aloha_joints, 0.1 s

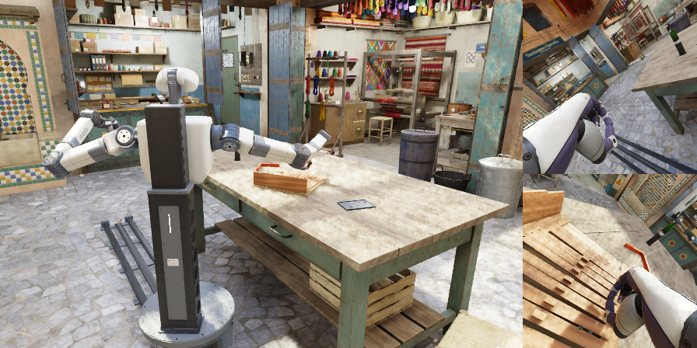R joints 37 65 -15 56 97 -94 -82, 494 -583 53, 0 0 -100, 49 87 0, 0, tips 17 40 106, 19 53 108, 6 43 71, -10 41 63, -21 39 57. L joints -19 68 49 118 80 -62 2, 480 461 252, 42 -7 -91, -89 16 -42, 0, tips 18 -40 106, 20 -51 108, 7 -44 64, -10 -42 57, -21 -41 52. Torso joints 582. Base. Camera -1474 -405 609, 96 3 -28, 3 -100 -1
[-0.338, 1.178, 0.858, 2.062, 1.396, -1.082, 0.039, 0.00, 0.018, -0.040, 0.106, 0.020, -0.051, 0.108, 0.007, -0.044, 0.064, -0.010, -0.042, 0.057, -0.021, -0.041, 0.052, 0.642, 1.136, -0.260, 0.974, 1.691, -1.634, -1.433, 0.00, 0.017, 0.040, 0.106, 0.019, 0.053, 0.108, 0.006, 0.043, 0.071, -0.010, 0.041, 0.063, -0.021, 0.039, 0.057, 0.582, 0.000, 0.000, 0.000]

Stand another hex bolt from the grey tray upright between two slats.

[-0.339, 1.179, 0.858, 2.062, 1.396, -1.083, 0.040, 0.00, 0.018, -0.044, 0.104, 0.020, -0.047, 0.105, 0.007, -0.044, 0.065, -0.010, -0.042, 0.057, -0.021, -0.040, 0.053, 0.636, 1.119, -0.268, 0.950, 1.679, -1.624, -1.456, 0.00, 0.018, 0.040, 0.105, 0.019, 0.051, 0.107, 0.006, 0.043, 0.071, -0.010, 0.041, 0.063, -0.021, 0.039, 0.057, 0.582, 0.000, 0.000, 0.000]
